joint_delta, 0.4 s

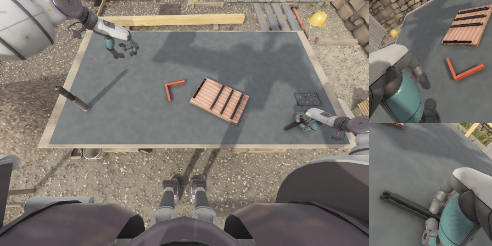R joints -15 48 27 91 82 -52 -47, 423 -672 3, 3 1 -100, 94 33 4, 1, tips 24 43 133, 27 73 135, 9 56 79. L joints 84 62 -76 97 -76 57 137, 679 282 245, 0 0 -100, -35 94 0, 10, tips 24 -36 134, 26 -80 135, 8 -54 93. Torso joints 533. Base. Head 0 68. Camera 130 0 724, 38 0 -93, 0 -100 0

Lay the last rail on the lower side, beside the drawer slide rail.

R480513524544491485542499t500505499i501496498m500500500 L500500500499500500499500t500501500i500500500m500500500 B500500500
